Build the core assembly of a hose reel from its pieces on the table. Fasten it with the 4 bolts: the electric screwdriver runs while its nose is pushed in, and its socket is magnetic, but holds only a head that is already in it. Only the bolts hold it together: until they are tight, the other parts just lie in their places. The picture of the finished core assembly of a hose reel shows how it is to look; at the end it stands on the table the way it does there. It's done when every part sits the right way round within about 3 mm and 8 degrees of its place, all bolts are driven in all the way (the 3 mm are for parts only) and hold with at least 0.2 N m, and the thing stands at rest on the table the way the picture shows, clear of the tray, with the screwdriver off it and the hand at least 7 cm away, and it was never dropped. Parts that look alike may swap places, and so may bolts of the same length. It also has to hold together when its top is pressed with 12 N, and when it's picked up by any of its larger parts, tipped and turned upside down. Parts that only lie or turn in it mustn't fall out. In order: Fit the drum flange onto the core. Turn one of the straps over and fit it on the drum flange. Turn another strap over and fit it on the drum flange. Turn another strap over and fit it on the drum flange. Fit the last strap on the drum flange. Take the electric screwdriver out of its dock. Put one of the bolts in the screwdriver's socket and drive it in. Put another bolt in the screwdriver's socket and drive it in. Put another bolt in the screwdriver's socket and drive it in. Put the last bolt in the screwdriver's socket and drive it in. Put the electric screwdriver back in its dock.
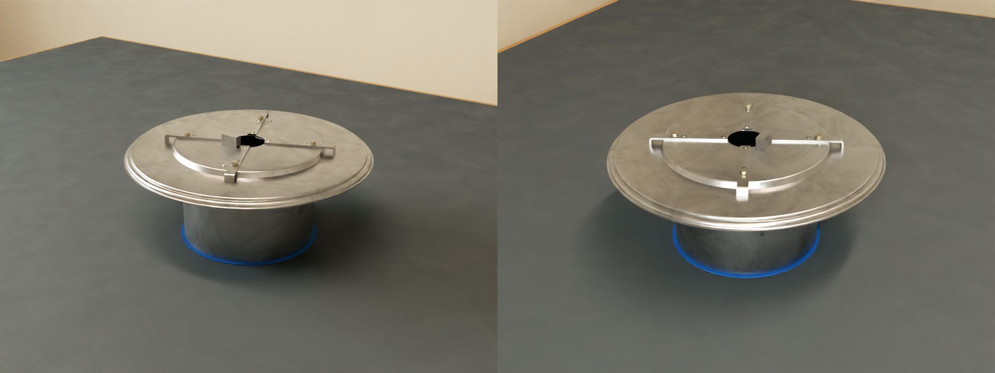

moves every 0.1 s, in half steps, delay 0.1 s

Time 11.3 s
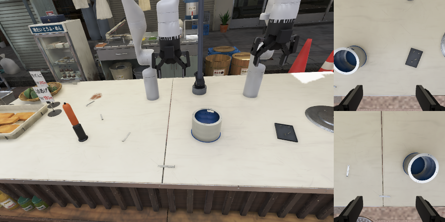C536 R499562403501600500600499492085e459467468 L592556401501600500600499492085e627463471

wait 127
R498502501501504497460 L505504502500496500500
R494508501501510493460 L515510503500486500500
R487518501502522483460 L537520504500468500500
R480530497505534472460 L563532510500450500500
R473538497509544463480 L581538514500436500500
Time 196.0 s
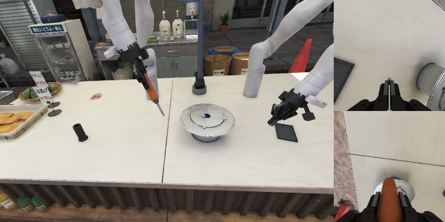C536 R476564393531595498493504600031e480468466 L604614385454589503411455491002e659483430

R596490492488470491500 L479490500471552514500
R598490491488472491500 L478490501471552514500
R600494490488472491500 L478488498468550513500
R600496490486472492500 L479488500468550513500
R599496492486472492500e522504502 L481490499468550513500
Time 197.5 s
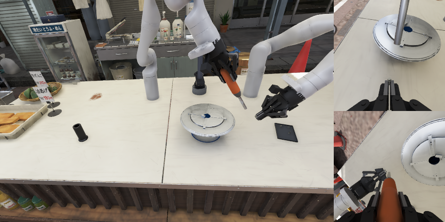C536 R553561387552585496433543560031e495472465 L588606385431572506501493600002e693509427

R516518496 L491490500493508504500
R505516497499500498500 L494492501497504502500
R503508498 L496494500
hold
L500498500
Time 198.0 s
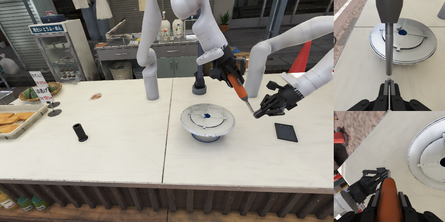C536 R558565386553584496432546557031e497474463 L586603385429570506509500600002e695510427

hold
hold
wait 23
R501502502
R503508501
R503510501
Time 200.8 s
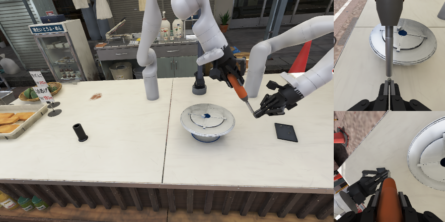C536 R558566386553584496432546557031e497474463 L586603385429570506508500600002e695510427

R504508500
R504504500
R503504501
R503502501
hold
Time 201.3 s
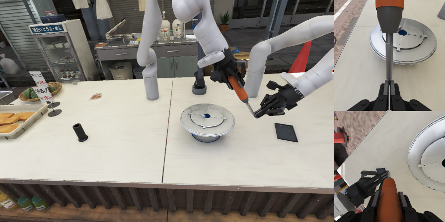C536 R559568386553584495432546557031e498474463 L586603385429571506508500600002e695510427

hold
hold
hold
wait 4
Re470494487
hold
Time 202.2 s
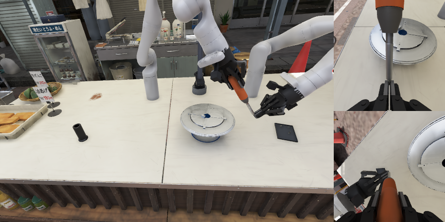C536 R559568386553585496432546557031e498474463 L586603385430571506508500600002e694510427

R500500500
hold
hold
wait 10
R503496501
hold
